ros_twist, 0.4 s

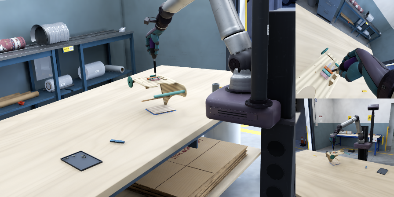R 628 -188 308, 0 -2 -100, 96 -29 0, 26, tips 15 25 124, 21 66 125, 4 66 125, -12 61 122, -28 62 109. Base. Camera -511 1321 622, 60 -75 -28, -79 -60 -6

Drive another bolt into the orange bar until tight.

twist: {linear: {x: -0.001, y: 0.002, z: -0.022}, angular: {x: 0.00, y: 0.00, z: 0.00}}
gripper: {position: 0.011}
thumb: {thumb_x: 0.001, thumb_y: 0.000, thumb_z: 0.002}
index: {index_x: 0.000, index_y: 0.000, index_z: 0.000}
middle: {middle_x: 0.000, middle_y: 0.000, middle_z: 0.000}
ring: {ring_x: 0.000, ring_y: 0.000, ring_z: 0.000}
little: {little_x: 0.000, little_y: 0.000, little_z: 0.000}
cmd_vel: {linear: {x: 0.000, y: 0.000}, angular: {z: 0.000}}
